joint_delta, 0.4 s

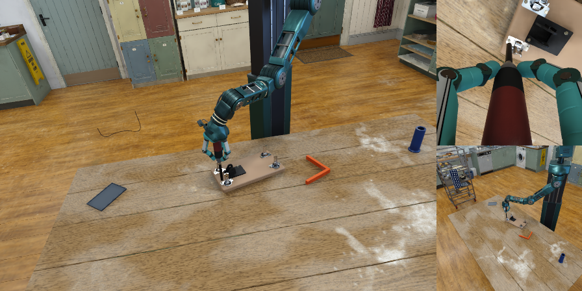R joints 81 41 59 -24 -66 -143, 124 -573 172, -2 -1 -100, 43 90 -2, 24, tips 0 -21 152, 17 10 151, -18 10 152. Torso joints 755. Base. Camera 897 -1123 870, -67 48 -56, 64 76 -11

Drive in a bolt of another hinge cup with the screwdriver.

R505500477498524506485t500521489i475483482m527484482 B500500500
